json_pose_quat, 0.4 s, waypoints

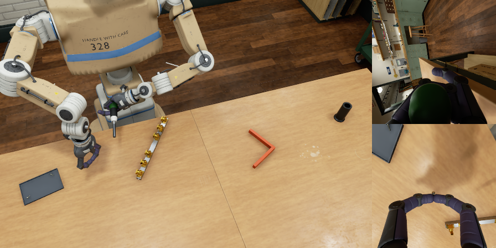R 468 -236 70, 0 0 -100, -59 81 0, 0, tips 0 -7 129, 0 6 130. L 239 -150 69, -23 -87 -43, 12 41 -90, 0, tips 0 4 140, 0 19 66. Base. Camera 1150 -151 1131, -54 24 -81, 40 92 1
{"right": {"position": [0.468, -0.236, 0.070], "rotation": [0.002, 0.311, -0.950, 0.001], "gripper": 0.000, "thumb": [0.000, -0.007, 0.129], "index": [0.000, 0.006, 0.130]}, "left": {"position": [0.239, -0.150, 0.069], "rotation": [0.065, -0.111, -0.838, 0.531], "gripper": 0.000, "thumb": [0.000, 0.004, 0.140], "index": [0.000, 0.019, 0.066]}, "base": [0.000, 0.000, 0.000]}

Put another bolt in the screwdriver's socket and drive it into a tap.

{"right": {"position": [0.476, -0.163, 0.088], "rotation": [0.005, -0.034, -0.999, 0.000], "thumb": [0.000, 0.000, 0.125], "index": [0.000, -0.007, 0.121]}, "left": {"rotation": [0.062, -0.112, -0.839, 0.529], "thumb": [0.000, -0.003, 0.138], "index": [-0.003, -0.010, 0.020]}}
